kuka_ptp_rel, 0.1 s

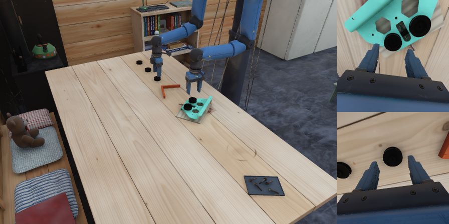R joints -2 -2 84 0 -82 7, 415 -205 57, 0 0 -100, 9 100 0, 64. L joints -5 -10 101 0 -92 -92, 373 188 109, 0 0 -100, 99 -13 0, 58. Torso joints 819. Base. Camera 1119 1223 891, -39 -70 -60, -88 48 1

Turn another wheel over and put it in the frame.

R: PTP_REL {A1 0.10, A2 0.40, A3 -2.09, A4 0.00, A5 1.70, A6 -0.10}
